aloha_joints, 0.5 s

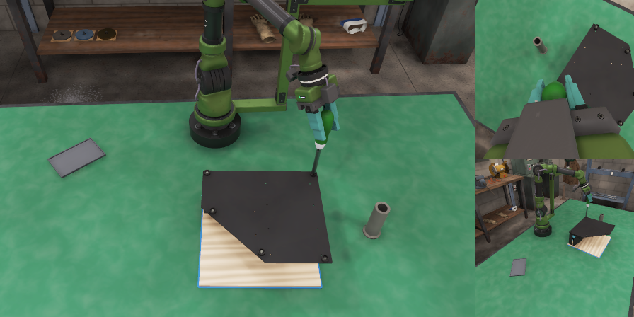R joints -17 -6 20 108 -12 58 -18, 320 255 297, 37 30 -88, 62 -78 0, 40. Camera 1041 -29 1005, -67 7 -74, 8 100 3
[-0.304, -0.107, 0.341, 1.884, -0.211, 1.008, -0.315, 0.43]

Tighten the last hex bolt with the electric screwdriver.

[-0.301, -0.105, 0.335, 1.884, -0.205, 1.004, -0.325, 0.32]
